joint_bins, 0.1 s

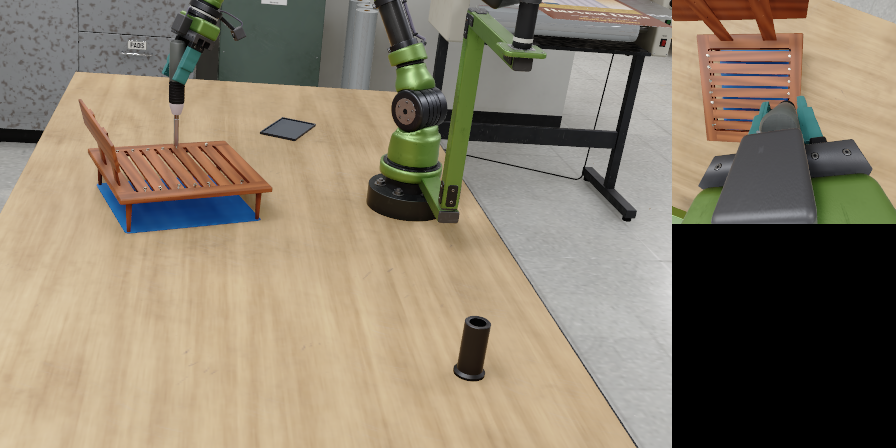R joints 53 25 48 89 -19 62 -56, 496 -75 236, 39 22 -90, 50 -87 0, 36. Camera 432 1802 748, -14 -90 -40, -99 11 10

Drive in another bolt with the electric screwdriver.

129 127 128 128 129 129 127 72
